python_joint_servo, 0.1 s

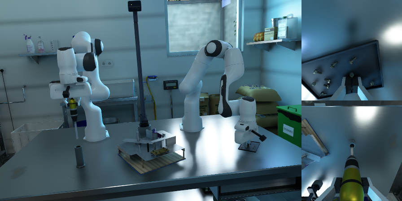R joints -2 -24 -1 141 -1 63 -3, 472 -386 350, 1 0 -100, 0 -100 0, 34. L joints -52 27 17 142 -33 14 -152, 457 576 16, 0 0 -100, 53 -85 0, 2. Camera 1630 -83 572, -98 9 -20, 10 99 -6
right.servo_j([-0.042, -0.421, -0.019, 2.458, -0.009, 1.106, -0.055])
right.gripper.move(0.034)
left.servo_j([-0.901, 0.475, 0.294, 2.478, -0.580, 0.245, -2.657])
left.gripper.move(0.002)

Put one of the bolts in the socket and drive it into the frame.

right.servo_j([-0.043, -0.421, -0.018, 2.457, -0.011, 1.107, -0.053])
right.gripper.move(0.025)
left.gripper.move(0.005)
